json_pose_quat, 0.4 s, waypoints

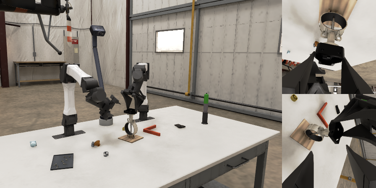R 335 -128 198, 12 85 -51, 22 48 85, 75. L 340 -12 184, 12 -53 -84, 97 24 -1, 62. Camera 1438 -815 511, -77 61 -17, 62 79 2
{"right": {"position": [0.335, -0.128, 0.198], "rotation": [0.004, -0.129, -0.860, -0.494], "gripper": 0.075}, "left": {"position": [0.340, -0.012, 0.184], "rotation": [0.220, 0.592, 0.755, -0.179], "gripper": 0.062}}

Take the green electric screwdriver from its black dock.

{"left": {"position": [0.340, -0.013, 0.185], "rotation": [0.221, 0.592, 0.754, -0.179], "gripper": 0.073}}
